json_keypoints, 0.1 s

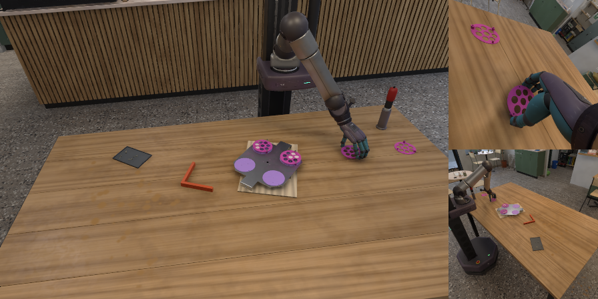R 470 213 20, -1 3 -100, 80 60 1, 80, tips 15 -1 124, 21 93 125, 4 95 125, -12 91 122, -28 89 109. Base. Camera 1454 -401 877, -78 5 -62, 10 99 -4
{"arm": {"points": [471.3, 208.6, 139.6, 429.5, 182.9, 19.2, 509.6, 242.6, 20.1], "thumb": [15.1, -0.8, 124.3], "index": [20.7, 92.9, 125.0], "middle": [4.2, 95.1, 125.0], "ring": [-12.2, 91.1, 121.7], "little": [-27.6, 89.1, 109.3]}, "base": [0.0, 0.0, 0.000]}

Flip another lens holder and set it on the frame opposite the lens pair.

{"arm": {"points": [475.8, 202.7, 154.5, 439.5, 182.0, 34.2, 508.4, 231.6, 34.9], "thumb": [14.7, 8.2, 125.1], "index": [20.7, 88.4, 126.2], "middle": [3.8, 91.3, 125.0], "ring": [-12.6, 89.7, 121.8], "little": [-27.7, 89.4, 109.4]}, "base": [0.0, 0.1, 0.000]}
